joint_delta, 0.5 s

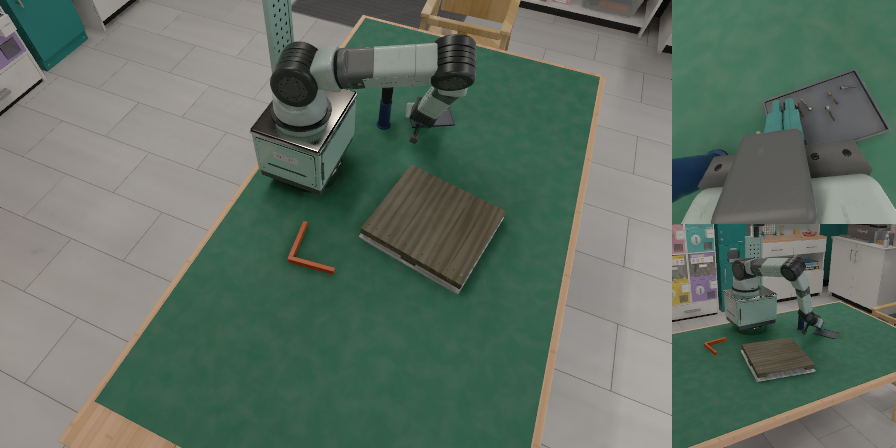R joints -12 74 30 116 -67 -24 -23, 231 368 22, -24 73 -64, 95 32 0, 6. Camera 463 -848 1108, -23 51 -83, 91 41 0

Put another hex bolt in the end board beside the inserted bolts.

R503486506510503503504494
